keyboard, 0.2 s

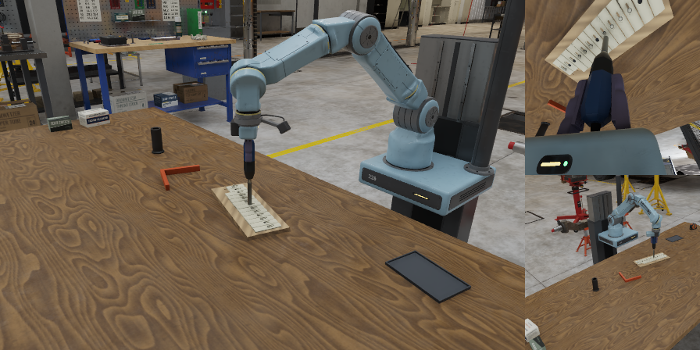R -33 376 982, 0 100 0, -4 0 -100, 28. Base. Camera 551, 0 40 92, 100 0 0

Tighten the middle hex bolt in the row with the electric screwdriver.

> d4 f1 q5 x28
